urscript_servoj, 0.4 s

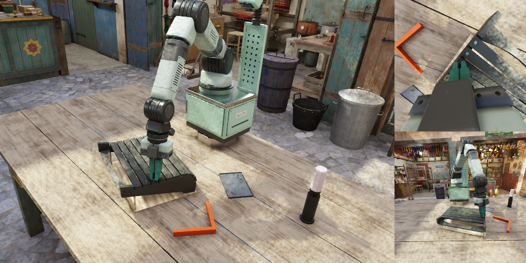R joints -22 50 -1 98 7 21 -16, 509 180 115, 17 10 -98, 53 -85 0, 6. Camera 998 838 713, -63 -62 -47, -71 70 5
servoj([-0.3881, 0.8681, -0.0132, 1.7100, 0.1146, 0.3731, -0.2830])
rq_move(238)

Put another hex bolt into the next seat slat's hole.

servoj([-0.5176, 0.8777, -0.1488, 1.7083, 0.2200, 0.3773, -0.0108])
rq_move(241)
